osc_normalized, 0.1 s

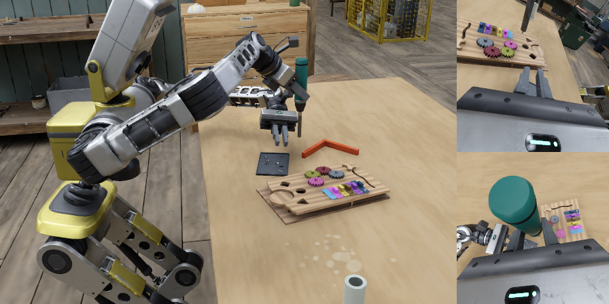R 525 110 262, 63 32 -71, 45 -89 0, 33. L 475 166 93, 9 -94 -34, -98 -15 16, 15. Base. Camera 447 -1137 691, -9 90 -43, 100 8 -4

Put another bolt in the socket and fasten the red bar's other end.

[0.083, -0.045, -0.015, -0.003, 0.005, -0.018, 0.97, -0.009, 0.011, -0.006, 0.056, 0.077, 0.028, 0.73, 0.000, 0.000, 0.000]
